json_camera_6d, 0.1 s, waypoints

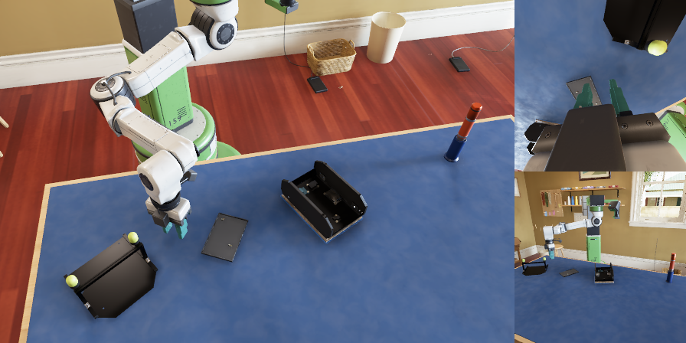R -213 150 1072, 1 66 75, -92 -30 26, 34. Base. Camera 1819, 0 -66 -75
{"arm": {"position": [-0.213, 0.150, 1.072], "rotation": [-0.397, 0.694, -0.601, -0.918, -0.296, 0.264], "gripper": 0.034}, "base": [0.000, 0.000, 0.000]}

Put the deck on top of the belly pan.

{"arm": {"position": [-0.262, 0.165, 1.059], "rotation": [-0.494, 0.657, -0.570, -0.870, -0.372, 0.324], "gripper": 0.034}, "base": [0.000, 0.000, 0.000]}
